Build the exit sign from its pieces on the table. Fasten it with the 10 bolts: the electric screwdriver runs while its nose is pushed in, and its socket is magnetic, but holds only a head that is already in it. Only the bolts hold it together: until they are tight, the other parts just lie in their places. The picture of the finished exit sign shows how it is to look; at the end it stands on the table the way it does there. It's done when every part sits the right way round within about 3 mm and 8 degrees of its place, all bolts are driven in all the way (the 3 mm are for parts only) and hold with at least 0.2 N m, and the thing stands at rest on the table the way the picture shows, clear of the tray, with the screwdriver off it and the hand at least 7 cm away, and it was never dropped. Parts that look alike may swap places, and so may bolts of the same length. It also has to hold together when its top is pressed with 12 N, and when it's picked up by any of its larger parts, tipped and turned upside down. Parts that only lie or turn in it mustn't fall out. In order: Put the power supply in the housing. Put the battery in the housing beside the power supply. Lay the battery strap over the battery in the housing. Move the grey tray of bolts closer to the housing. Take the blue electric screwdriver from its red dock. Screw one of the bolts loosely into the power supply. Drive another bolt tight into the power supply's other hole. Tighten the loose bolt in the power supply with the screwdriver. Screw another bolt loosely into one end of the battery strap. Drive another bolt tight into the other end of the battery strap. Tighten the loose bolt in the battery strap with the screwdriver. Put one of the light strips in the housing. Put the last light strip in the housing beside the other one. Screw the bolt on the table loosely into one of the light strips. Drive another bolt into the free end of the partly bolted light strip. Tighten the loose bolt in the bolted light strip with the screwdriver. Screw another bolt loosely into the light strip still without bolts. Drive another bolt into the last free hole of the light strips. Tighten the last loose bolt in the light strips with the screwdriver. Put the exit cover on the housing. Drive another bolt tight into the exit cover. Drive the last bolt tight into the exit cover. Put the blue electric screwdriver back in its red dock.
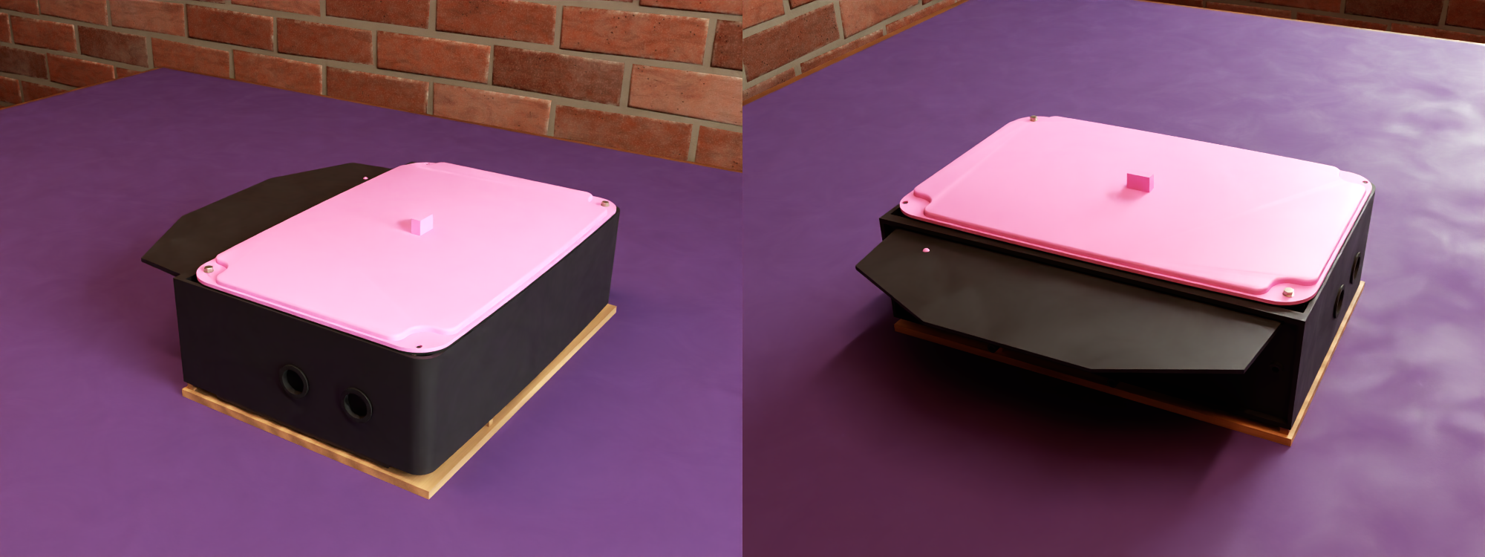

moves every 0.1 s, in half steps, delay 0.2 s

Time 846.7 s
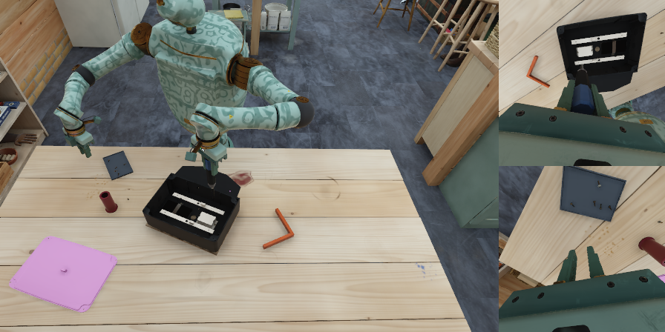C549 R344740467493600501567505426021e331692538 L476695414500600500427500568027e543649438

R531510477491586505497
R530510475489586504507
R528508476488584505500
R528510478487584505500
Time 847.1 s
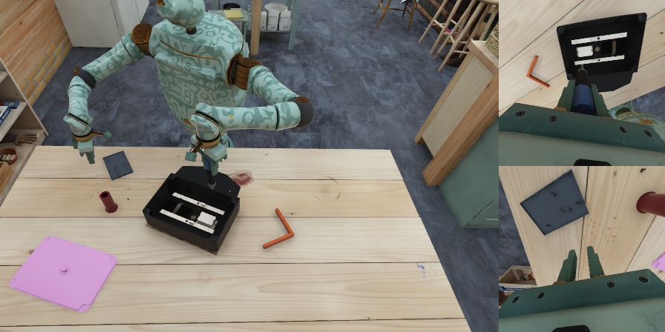C549 R349742463489599499517501401018e334692531 L476695414500600500427500568027e543649438

R531510477485586504497
R531510477485586504507
R531510477485584504500
R532510476485584504500
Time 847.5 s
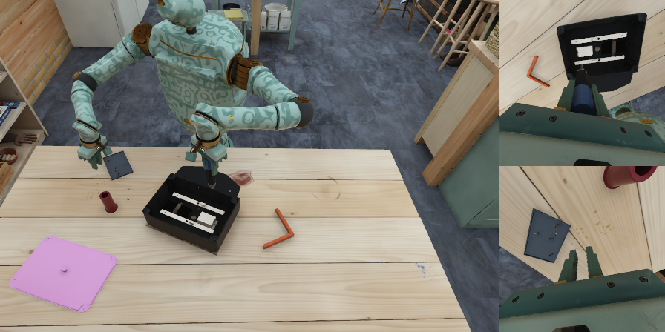C549 R356745457484599498447489416015e338692524 L476694414500600500427500568027e543649438

R532512476483584503500e528508469
R531512477481584502500
R531510477480584504497
R531510477480584504507
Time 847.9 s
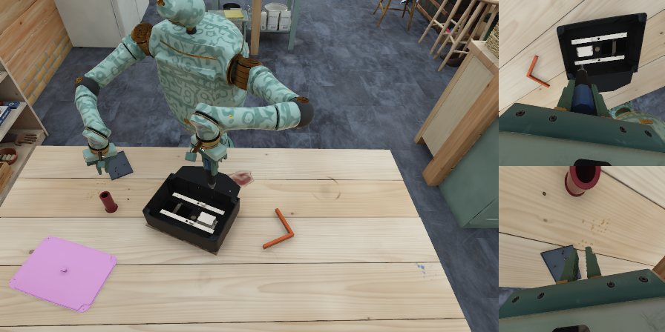C549 R363747452479598497408480466015e344693518 L476695414500600500427500568027e543649438

R530510479479584503500
R530510479479584503500
R529510477477582502500
R529510477476582504500
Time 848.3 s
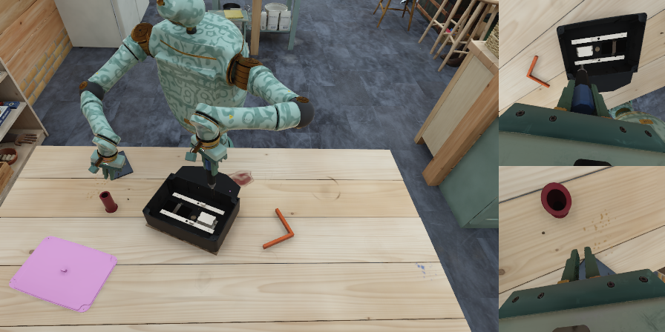C549 R370750446474597497408477531012e350693511 L476695414500600500427500568027e543649438

R529512477474582503497
R530512475474582503506
R531512477474580503500
R530524479474574503500
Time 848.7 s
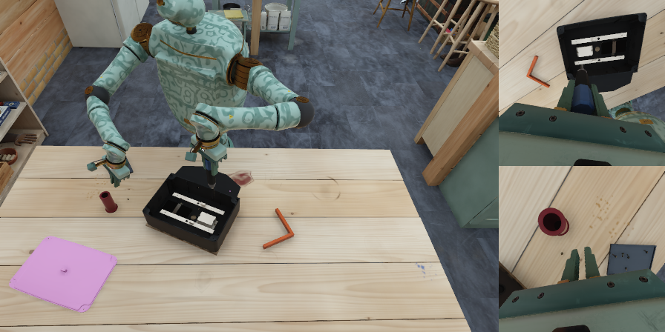C549 R376753441470595496439484578008e358694505 L476695414500600500427500568027e543649438

R526542484477564502500
R515546492485540499500
R505536498494514499500
R499520502
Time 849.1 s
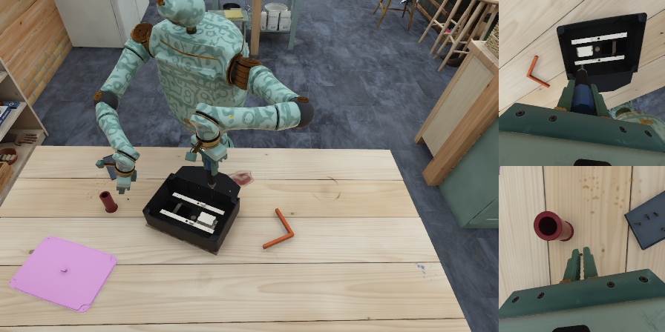C549 R382760436466594497487499599008e367697502 L476695414500600500427500568027e543649438

R501508503
hold
hold
hold
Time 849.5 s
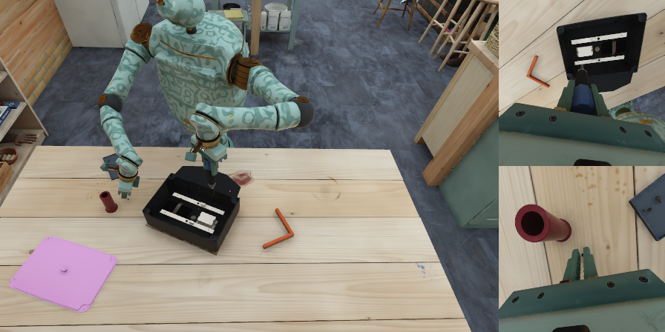C549 R382764436467594496489500599008e368698502 L476695414500600500427500568027e543649438

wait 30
R500502500500498500500
R498512499500494500500
R496520500500492500500
R497522501499494502500
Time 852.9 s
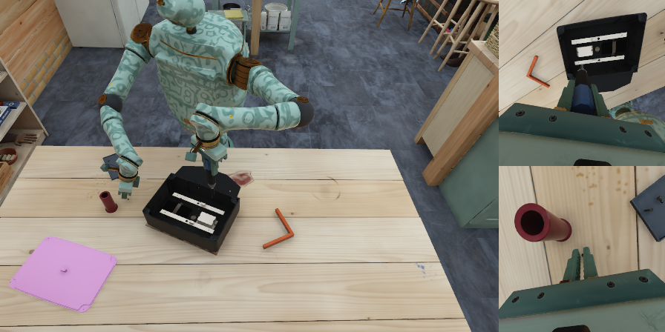C549 R382766436467594495486500599008e368699502 L476695414500600500427500568027e543649438

R499520502498496499500
R500514500
R500508500500500500500
hold
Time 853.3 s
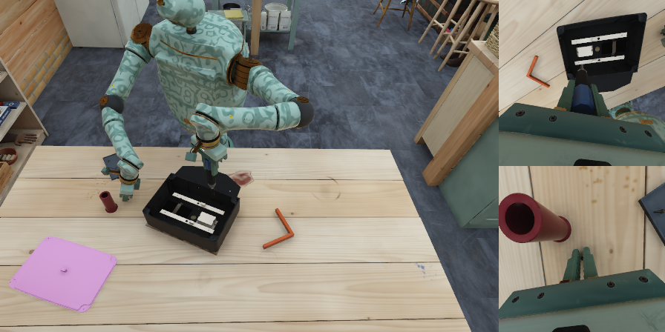C549 R382769436467594494484501599008e369701503 L476694414500600500427500568027e543649438

hold
hold
hold
hold
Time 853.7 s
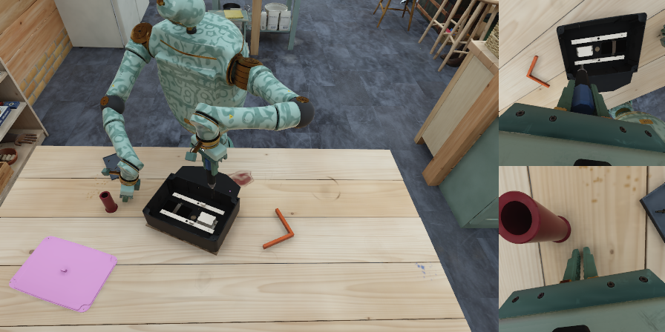C549 R382770436467594494484500599008e369701503 L476694414500600500427500568027e543649438

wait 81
R501500503499498497503
R501498503502496492500
R505496504504494487500
R508494506502494487500
R511496505
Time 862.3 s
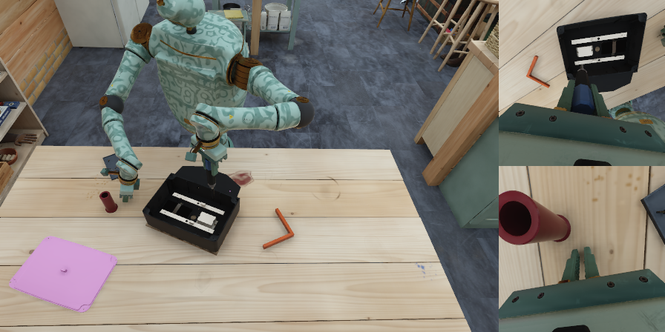C549 R382769437472596495481500598011e367701503 L476695414500600500427500568027e543649438

R514498503
R514502503501500498504
R508504502
R502504501
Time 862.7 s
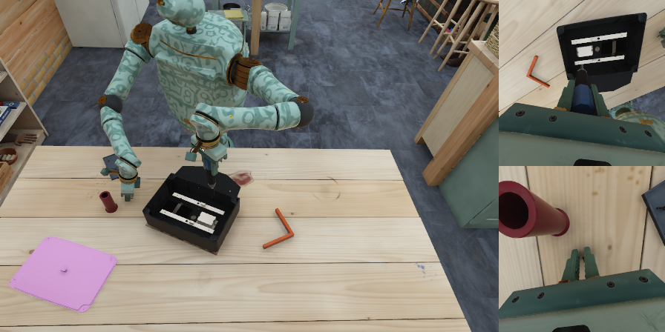C549 R385769437475597494480500598011e367701504 L476695414500600500427500568027e543649438

R499502502500500500497
hold
hold
R499500502500500500497
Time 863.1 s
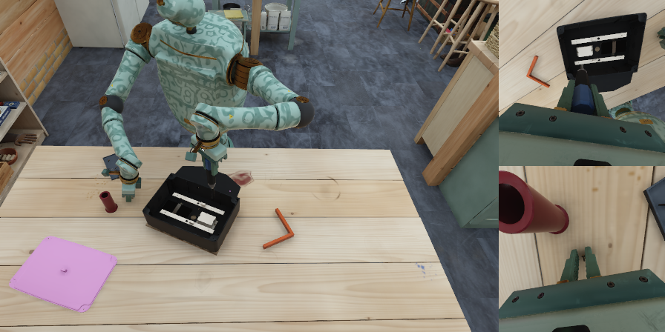C549 R385770437475597495480500598012e367701504 L476695414500600500427500568027e543649438

hold
R500500500500500500497
hold
hold
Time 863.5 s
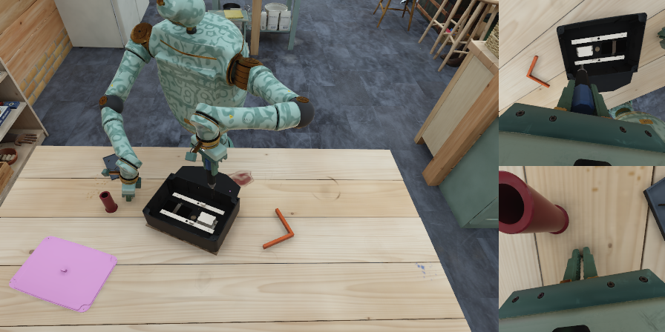C549 R385770437475597495480500598006e367701504 L476694414500600500427500568027e543649438

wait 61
R499494502
R499484502
R499472502
R500462504
